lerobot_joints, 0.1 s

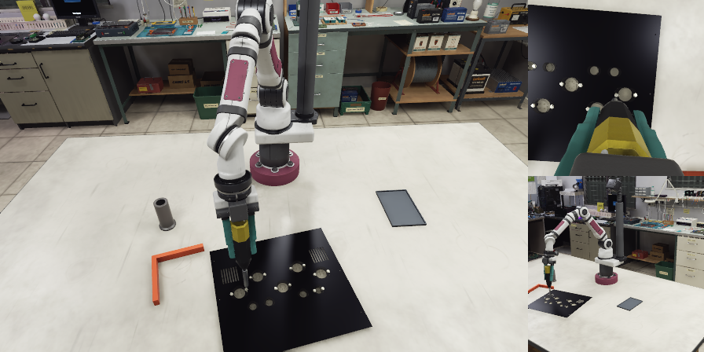R joints 13 31 96 -7 50 -42, 457 -84 147, 19 4 -98, 21 -98 0, 33. Camera 883 -28 675, -78 -1 -62, 2 100 -3
{"j1.pos": 12.6, "j2.pos": 31.1, "j3.pos": 96.2, "j4.pos": -7.0, "j5.pos": 49.8, "j6.pos": -42.0, "grip.pos": 41}

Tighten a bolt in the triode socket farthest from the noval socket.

{"j1.pos": 12.5, "j2.pos": 31.5, "j3.pos": 95.5, "j4.pos": -7.1, "j5.pos": 50.3, "j6.pos": -42.0, "grip.pos": 0}
